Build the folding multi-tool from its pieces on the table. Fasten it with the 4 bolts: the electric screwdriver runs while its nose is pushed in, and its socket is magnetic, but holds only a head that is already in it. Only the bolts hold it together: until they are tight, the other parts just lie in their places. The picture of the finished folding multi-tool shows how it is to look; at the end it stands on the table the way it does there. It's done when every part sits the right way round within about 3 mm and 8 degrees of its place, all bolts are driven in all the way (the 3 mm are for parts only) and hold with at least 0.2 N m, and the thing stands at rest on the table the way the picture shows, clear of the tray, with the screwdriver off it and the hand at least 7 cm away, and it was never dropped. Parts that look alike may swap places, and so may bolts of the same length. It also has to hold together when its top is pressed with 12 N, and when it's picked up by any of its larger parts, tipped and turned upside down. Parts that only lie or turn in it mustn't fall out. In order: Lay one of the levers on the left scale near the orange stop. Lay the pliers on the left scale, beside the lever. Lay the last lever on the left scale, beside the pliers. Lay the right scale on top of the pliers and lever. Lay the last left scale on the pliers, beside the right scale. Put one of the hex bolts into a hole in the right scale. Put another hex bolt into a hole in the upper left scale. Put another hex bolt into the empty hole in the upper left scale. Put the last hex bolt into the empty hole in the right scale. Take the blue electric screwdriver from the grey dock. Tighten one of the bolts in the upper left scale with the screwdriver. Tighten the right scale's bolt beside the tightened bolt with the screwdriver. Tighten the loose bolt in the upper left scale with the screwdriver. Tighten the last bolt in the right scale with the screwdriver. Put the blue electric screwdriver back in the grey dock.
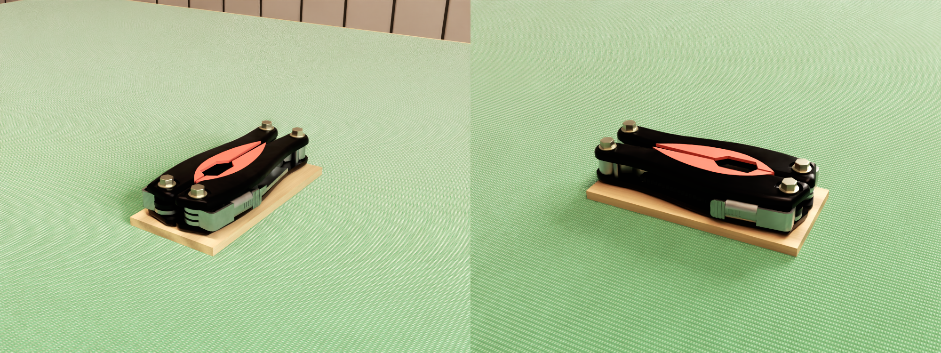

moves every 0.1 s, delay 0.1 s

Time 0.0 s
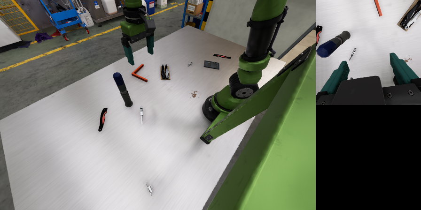C558 R481567351501600500571500570094e556506331

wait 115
R503501495500502500500
R508504485500506500500
R513509475500509500500
R517515468500511500500
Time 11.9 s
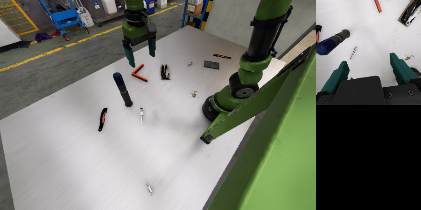C558 R484569346501600500576500565094e559505328

R519523465500511500476
R520530465500510500500
R518536469500510500500
R515542474500509500500
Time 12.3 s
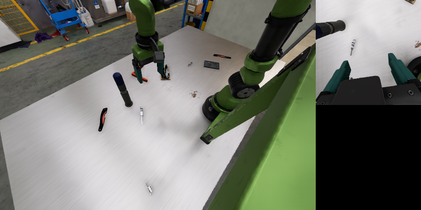C558 R492582331500600500585500552072e566503325

R512546480500507500500
R510548486499506500500
R508548490499504500500
R505546493500503500500
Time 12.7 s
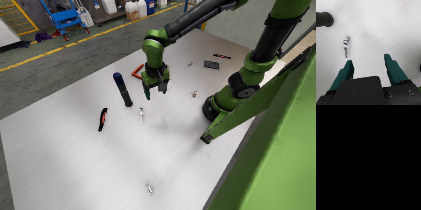C558 R497602324501600500590500544070e562504324

R503539495500502500500
R501529497
R500518499500501500500
R499508500
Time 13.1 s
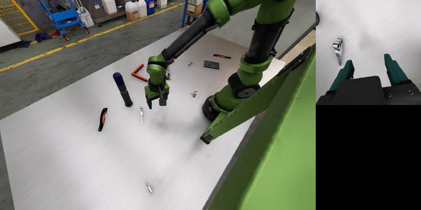C558 R497615323501600500591499542070e555506324

hold
hold
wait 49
R500495496500497501500
R500487491499492501500
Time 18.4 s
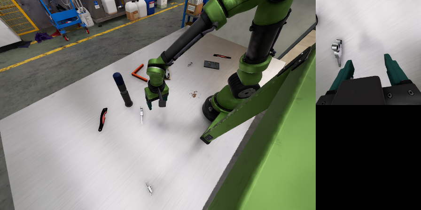C558 R497616323501600500591500542070e555506324

R499482481499486502500
R497483470499480503500
R497486459499475503500
R497489453498473504500
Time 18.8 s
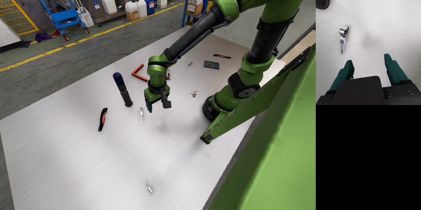C558 R496609313497600498578503563070e560505322

R498492452499472504500
R498496452499473504500
R498498452499474505500
R497499452500474505500
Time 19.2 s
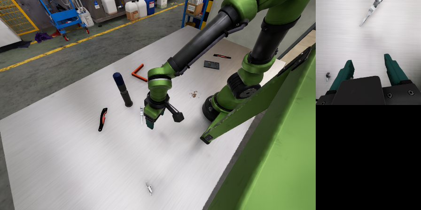C558 R495606292493600495546508588070e559505319

R495500451500473505500
R495502450500473505500e481508493
R496503451501474506500e478510494
R497504452501474506500e477512494
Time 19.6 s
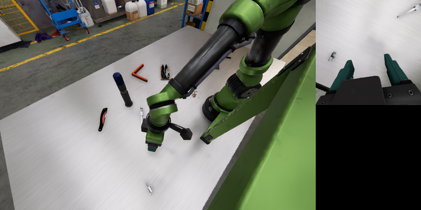C558 R493606271488599491507509599070e551508315

R497507452501473506500e476514492
R497510453502472507500e473517491
R498512458502474507500e472519492
R499514465502476506500e474520493
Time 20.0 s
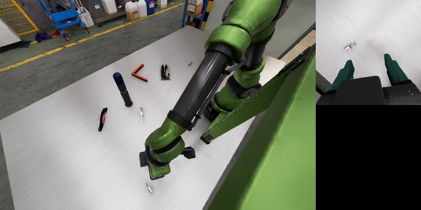C558 R492609253483598489471506596070e543513312

R499516475502481505500e478518495
R500517485501487504500e483515498
R500512494500493503500
hold
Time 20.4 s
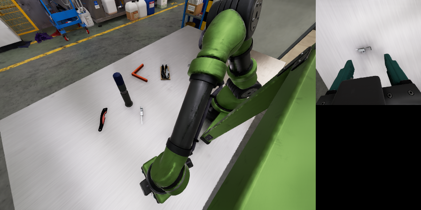C558 R492616241479597486444500583070e532522310

R500501500
hold
hold
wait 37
R499500499501500499500
